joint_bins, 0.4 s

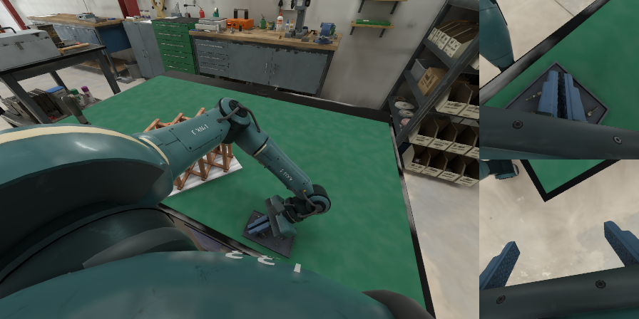R joints 116 65 -105 115 -77 93 -41, 398 -290 270, 0 0 -100, 100 0 0, 110. L joints 78 18 -120 89 -75 99 -150, 293 174 19, -57 50 -65, 66 75 0, 6. Torso joints 381. Base. Head 41 45. Camera 91 53 551, 54 46 -71, 65 -76 0

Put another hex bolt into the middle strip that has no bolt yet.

128 128 128 128 128 128 128 254 142 141 131 146 133 134 141 0 128 128 128 128 128 128
